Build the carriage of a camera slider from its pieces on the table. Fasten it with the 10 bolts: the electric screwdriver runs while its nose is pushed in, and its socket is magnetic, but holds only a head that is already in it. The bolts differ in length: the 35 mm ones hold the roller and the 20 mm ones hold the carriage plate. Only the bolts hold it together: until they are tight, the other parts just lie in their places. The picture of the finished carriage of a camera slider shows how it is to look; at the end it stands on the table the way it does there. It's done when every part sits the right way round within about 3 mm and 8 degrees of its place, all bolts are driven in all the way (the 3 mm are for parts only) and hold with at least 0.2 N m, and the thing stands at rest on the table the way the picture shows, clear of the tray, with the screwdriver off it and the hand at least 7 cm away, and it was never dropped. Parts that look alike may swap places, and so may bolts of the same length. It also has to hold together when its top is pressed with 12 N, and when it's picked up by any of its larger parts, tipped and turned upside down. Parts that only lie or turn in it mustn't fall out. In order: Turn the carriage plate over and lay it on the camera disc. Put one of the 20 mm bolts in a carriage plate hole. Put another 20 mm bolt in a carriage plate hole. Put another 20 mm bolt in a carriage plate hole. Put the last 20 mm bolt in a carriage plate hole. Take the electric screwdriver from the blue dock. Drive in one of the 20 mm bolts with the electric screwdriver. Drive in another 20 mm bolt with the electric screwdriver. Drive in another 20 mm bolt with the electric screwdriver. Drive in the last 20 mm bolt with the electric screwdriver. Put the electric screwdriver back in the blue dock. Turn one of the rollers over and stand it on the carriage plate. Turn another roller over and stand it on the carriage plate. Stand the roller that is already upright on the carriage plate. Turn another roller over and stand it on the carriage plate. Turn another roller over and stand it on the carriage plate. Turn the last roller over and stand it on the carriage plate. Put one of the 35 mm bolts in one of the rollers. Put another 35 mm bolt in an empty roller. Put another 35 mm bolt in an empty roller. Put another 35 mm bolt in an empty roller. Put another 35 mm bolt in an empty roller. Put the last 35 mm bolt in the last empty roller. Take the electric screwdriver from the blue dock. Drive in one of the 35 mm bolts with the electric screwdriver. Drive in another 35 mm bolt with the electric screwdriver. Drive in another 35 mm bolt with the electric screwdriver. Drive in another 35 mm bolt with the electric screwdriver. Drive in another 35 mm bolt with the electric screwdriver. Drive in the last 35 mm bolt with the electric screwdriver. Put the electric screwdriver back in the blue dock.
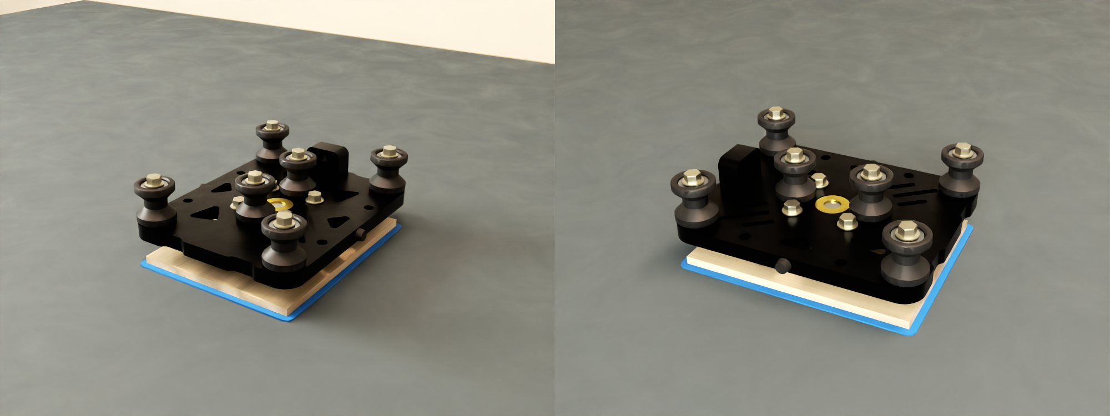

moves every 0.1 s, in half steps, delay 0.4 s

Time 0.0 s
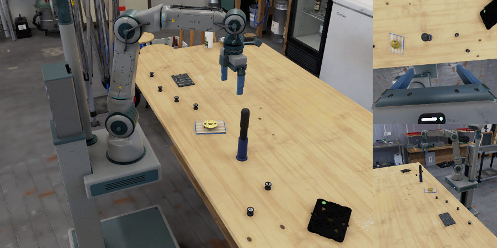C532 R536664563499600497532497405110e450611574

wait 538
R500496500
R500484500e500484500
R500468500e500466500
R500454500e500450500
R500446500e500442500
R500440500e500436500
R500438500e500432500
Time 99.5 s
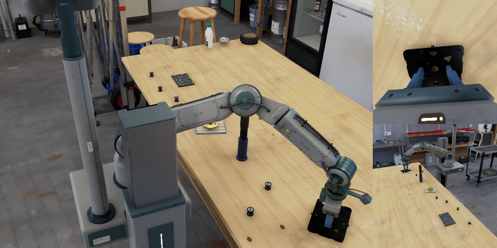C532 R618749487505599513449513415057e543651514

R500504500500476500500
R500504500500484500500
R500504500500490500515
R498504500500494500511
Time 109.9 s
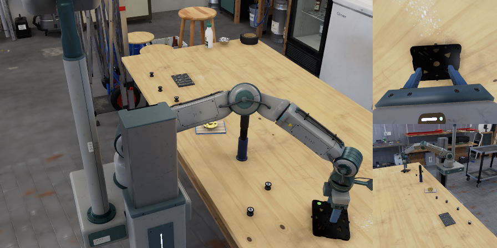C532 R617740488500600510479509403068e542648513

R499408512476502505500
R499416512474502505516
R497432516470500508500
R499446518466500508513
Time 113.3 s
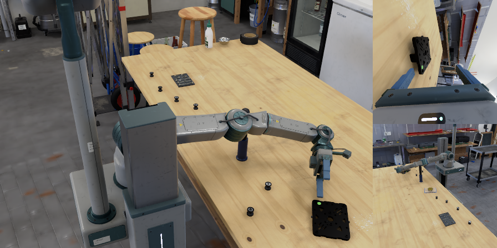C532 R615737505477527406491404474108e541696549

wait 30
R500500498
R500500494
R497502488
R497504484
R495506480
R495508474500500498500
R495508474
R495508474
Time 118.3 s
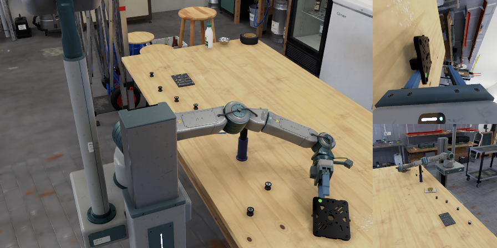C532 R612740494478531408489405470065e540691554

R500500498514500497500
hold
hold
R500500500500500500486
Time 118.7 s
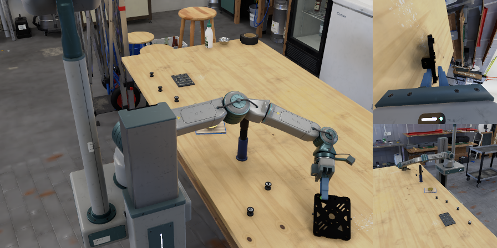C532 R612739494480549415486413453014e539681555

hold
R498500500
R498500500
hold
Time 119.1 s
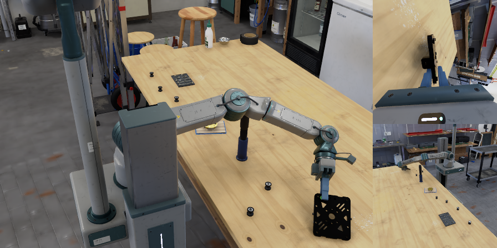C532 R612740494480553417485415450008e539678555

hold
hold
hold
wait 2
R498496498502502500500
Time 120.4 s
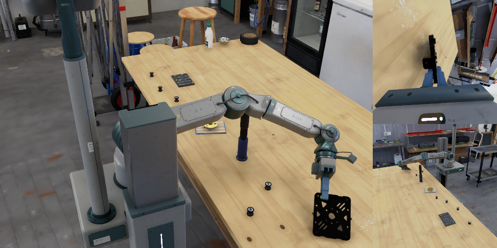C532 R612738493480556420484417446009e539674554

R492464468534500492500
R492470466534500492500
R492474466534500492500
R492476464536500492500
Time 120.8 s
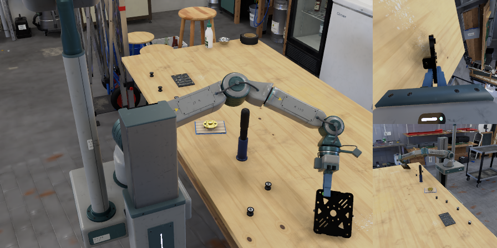C532 R611731490483570430482428433009e538659551

R492480464536500492500
R492484464536500492500
R492492464534500492500
R492498464534500492500
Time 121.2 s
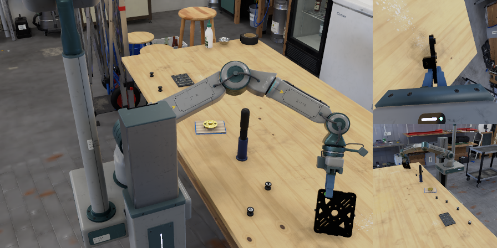C532 R610723483488588453478452415009e537644540

R492504468530502492500
R494506472524502493500
R497508482516500495500
R497508490510500497500
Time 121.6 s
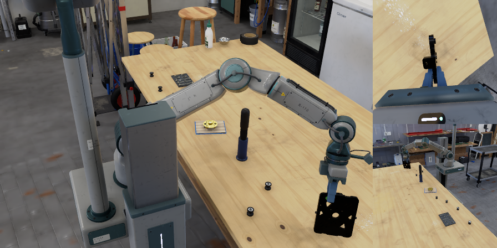C532 R608720476493597478477477406009e535635524

R498506496
R500502498500500498500
hold
R500496500
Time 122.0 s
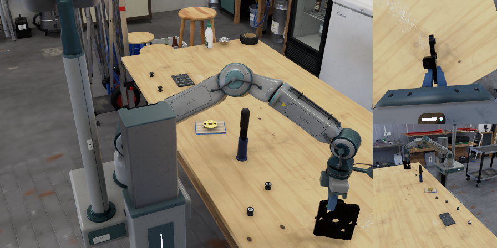C532 R607721471497600495475494403009e535633512

hold
hold
hold
hold
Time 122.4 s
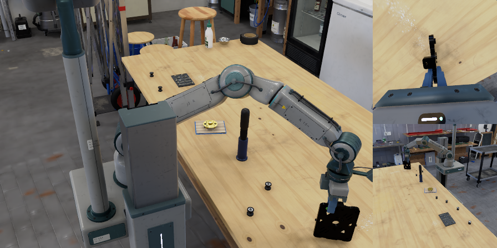C532 R607723470498600498476497403009e535633511

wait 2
R500502500
R500508500
R498510500
R498508500
R500506500
R500510500
R500512500
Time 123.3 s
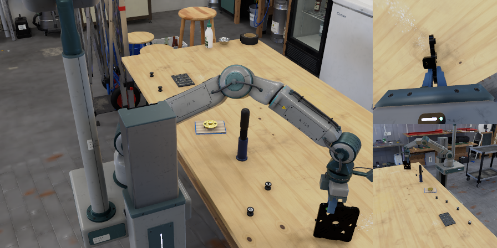C532 R607724470498600498476497403009e535634511

R500510500
R500508500
hold
R500506500
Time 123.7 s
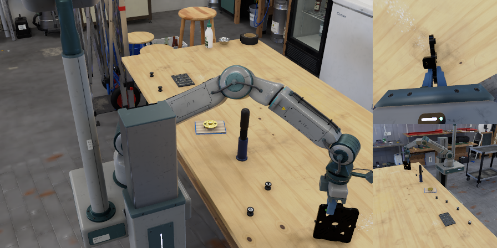C532 R607724470498600498476497403009e536634511

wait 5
Re497496484
hold
hold
hold
R500506500500500500500
R500508500500500500514
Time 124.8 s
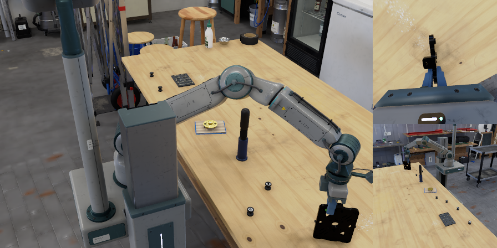C532 R607724470498600497476497403009e535633510

R500508500500500500510
hold
hold
hold
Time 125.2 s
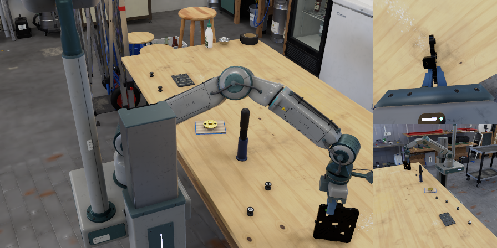C532 R607724470498600498476497403009e535633509

hold
hold
hold
hold
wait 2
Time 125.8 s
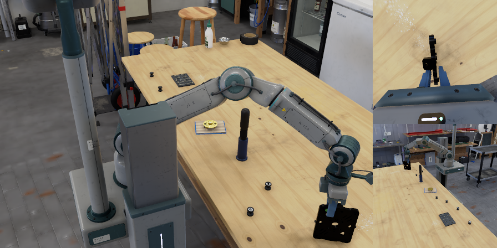C532 R607726470498600498476497403019e535633509

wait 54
R500496500
R500490500
R500480500
R500470500
R500466500496500500500
R502466502490500503500
R504472506484500505500
R506482508476500505500
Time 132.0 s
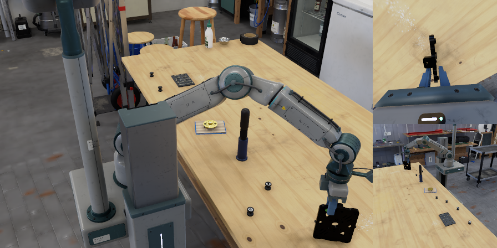C532 R607723470498600498476497403019e534633509

R504494508470500506500
R506500508464500508500
R506502508462500508505
R509502510462500508500
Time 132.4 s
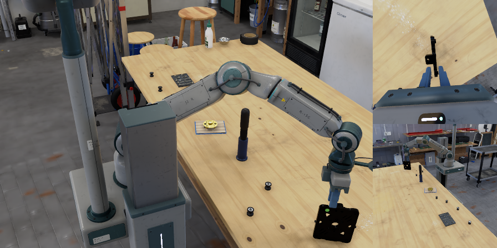C532 R608716471496599490476489404019e533631512

R509502512462500508500
R509504510462500508500
R507504510462500508500
R507502510462500508500
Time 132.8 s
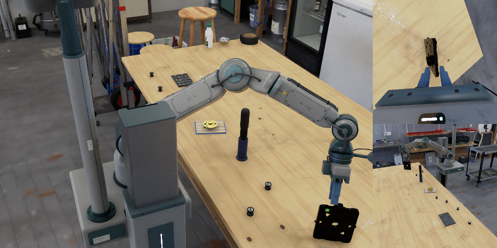C532 R609717472491593465477464410024e535634524

R507502510462500508505
R507504510462500508500
R507504510462500508497
R507504510464500508500
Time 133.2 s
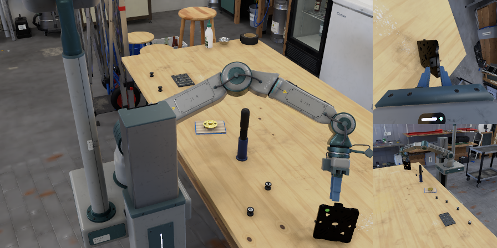C532 R610718473486580442480440422024e537643536

R509504510464500508500
R508504508462500508500
R509506510462500508500
R507506510462500508500
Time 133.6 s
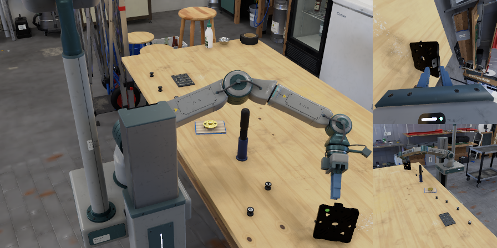C532 R612719475481561423484421441026e539656545

R507504510462500508500
R507504510462500508500
R506506508464500506500
R506508504466500506500
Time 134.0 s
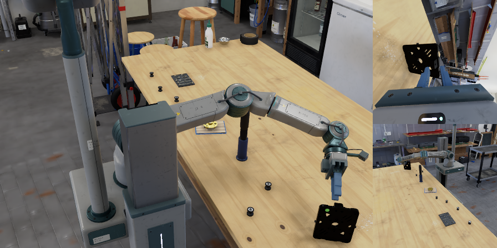C532 R613720476479538410488407464026e541670549

R504510498472500506500
R502510492480500505500
R499510490488500503500
R499508490494498502500
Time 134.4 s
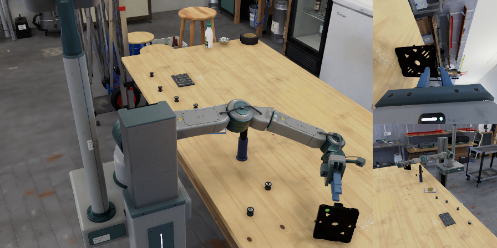C532 R615721477477512403493401489026e542685548

R498506492
R498500496498500500500
R500500500
hold
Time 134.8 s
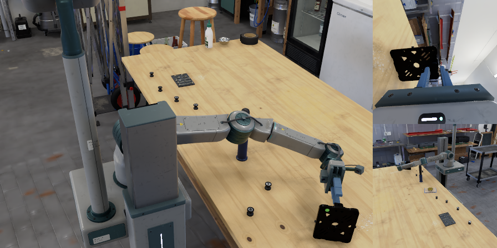C532 R615723476477499403496400502026e543695544

hold
hold
hold
hold
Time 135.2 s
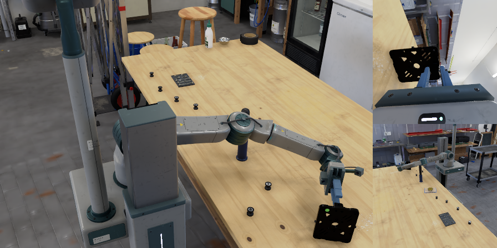C532 R615724475478497403496400503026e543696544

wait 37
R500500498
R498500496
R498500492
R495498488
R495498482
R495498478
R495500476
R493498478
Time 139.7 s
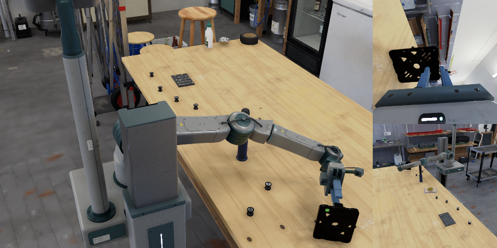C532 R615724474477497403496400503026e543696544

R495498482
R497498488
R498500492
hold
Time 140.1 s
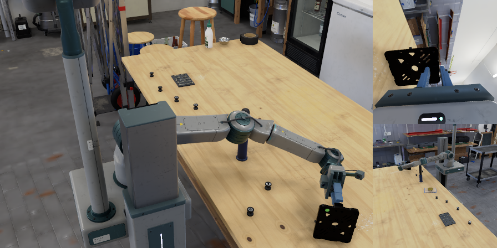C532 R614724471477497403497400503026e543695544

R500500500
R500500500500500500474
hold
hold
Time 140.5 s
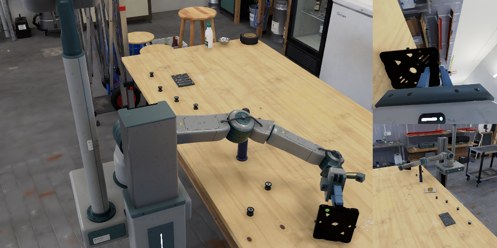C532 R613724467477497403496400503026e543694545

hold
hold
hold
hold
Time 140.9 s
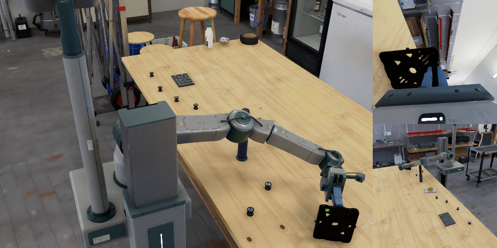C532 R613723467478497403496400503013e543694545

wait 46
R500494500
R498484500
R492468508502502498500
R485454519504502494500
R476446533507502490500e479448557
R465440548511502485500
R455438561515504481500
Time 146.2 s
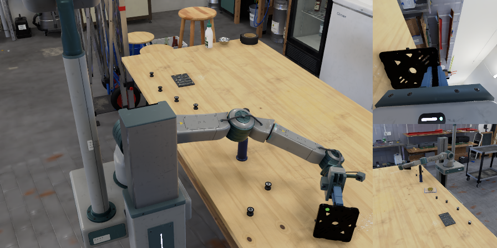C532 R613723467478498403497400503013e543693545

R450436567515506477500
R448438571515506477500
R446438571517506477500
R446440571517504477500
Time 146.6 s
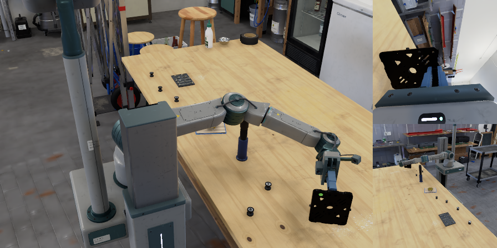C532 R607711475476507403488401496013e539683556

R448440571517504477500
R448442573517506477500e434432544
R448442571517506477500
R448446571517508479500
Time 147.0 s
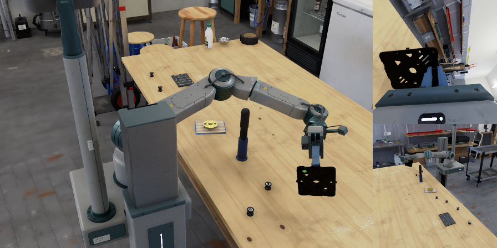C532 R597699490475523406472405484013e528665570

R448450573517508479500
R446458575517510479500
R446462581519512479500
R447466585519516479500
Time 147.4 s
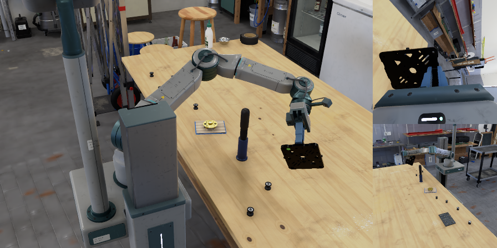C532 R586687505477538410456414474013e514649580

R447468587519516479500
R445470587521516479500
R443470587521516479500e436466509
R443470587521516479500
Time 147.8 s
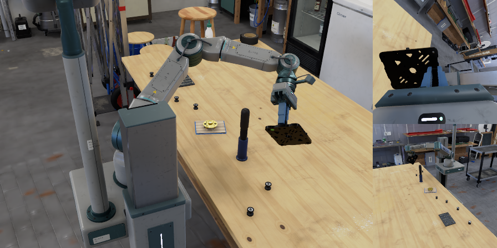C532 R575679521478553418442425467013e500637584

R443472591521516481500
R443472589521516481500
R447474589521516479500
R447474591521516479500e438484503
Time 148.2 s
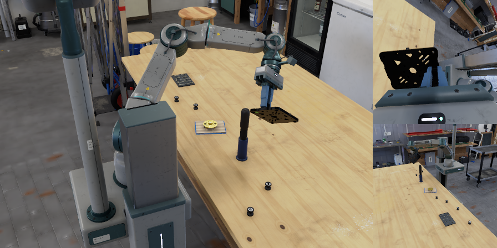C532 R564672539478568430428440464013e487628585

R447476593521516481500
R447482593521518481500
R449492593521518481500
R449504595521518483500
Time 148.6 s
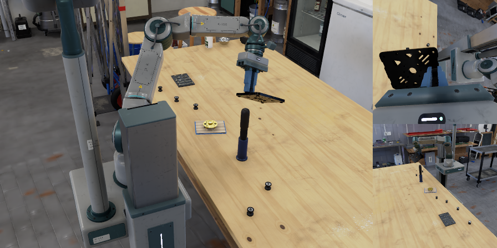C532 R554668555481579442418455464013e473622586

R449514597521520487500
R451522595523520489500e453514513
R453526595523520489500
R451528597523520489500
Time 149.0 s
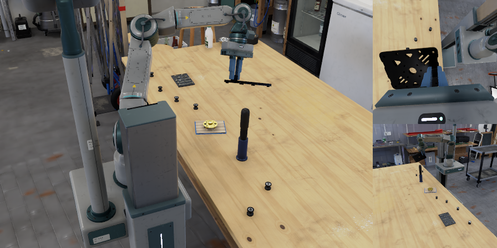C532 R542664577487590459408473470013e460620586

R453528597521522489500
R455530593521520489500
R459536588521518489500e451524513
R464548574518516491500
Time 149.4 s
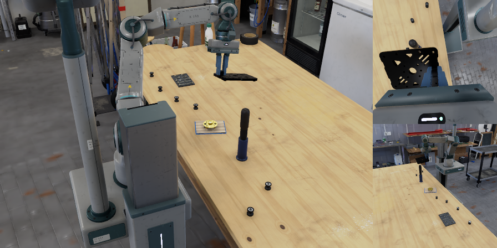C532 R532669597490596475403485480013e451622588

R473564558514512491500
R484584537510508493500
R491594523508506496500e477542519
R493602516
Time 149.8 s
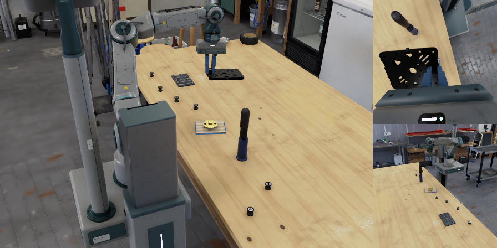C532 R522676616494599491400494492013e441626590

R495604514502502498500
R495602512504502498500e487546523
R495600510504504498500
R495602510504504496500
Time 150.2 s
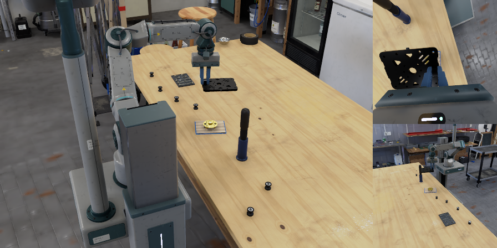C532 R519692623496600498400496498013e435633594

R495600512
R495594512502502498500e495552518
R495584510502502498500
R493566510502502498500
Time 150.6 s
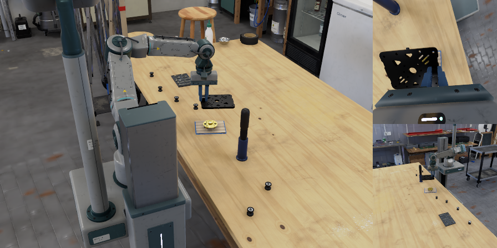C532 R518714626496600500400496499013e433643599

R492544508
R494528504
R496514502
R500504500
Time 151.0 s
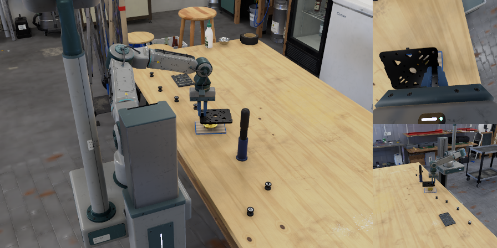C532 R516734628497600501400497501013e433653603

R500498500
hold
hold
hold
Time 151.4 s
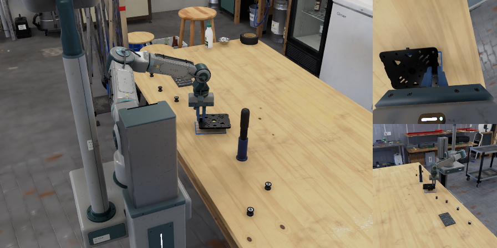C532 R515742629498600502400498502013e433656604

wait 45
R500498500
R498500504502500496500
R494502508
R489506513500500498500
R485508519e490516503
R485508517500500498500
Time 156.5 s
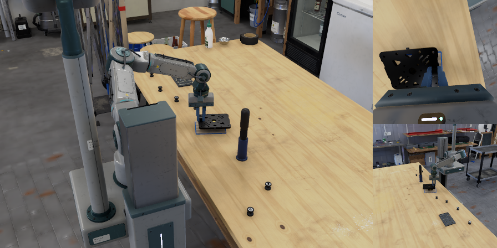C532 R515742629498600502400498501013e433656604

R489504515
R494500506
hold
hold
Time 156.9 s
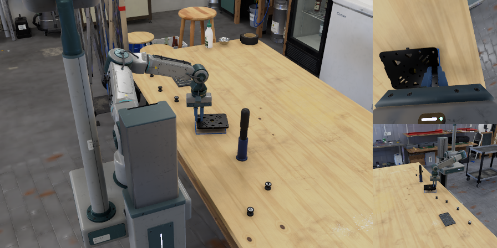C532 R513744633498600502400498502013e431658604

hold
hold
hold
hold
hold
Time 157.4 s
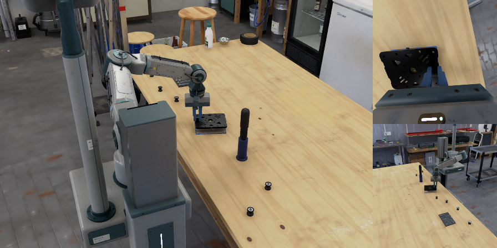C532 R511744634499600502400499501013e430659604

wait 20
R500498500
R500502500
R498504500
R500508500
R500510500
R500512500
R500510500
R500508500
R500510500
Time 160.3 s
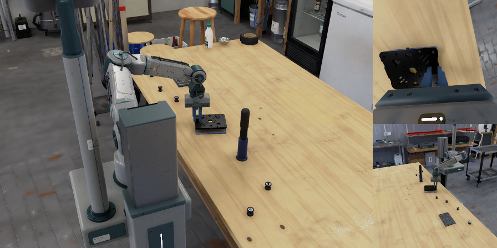C532 R511745634499600502400499501013e430660604

hold
R500508500
R500506500
hold
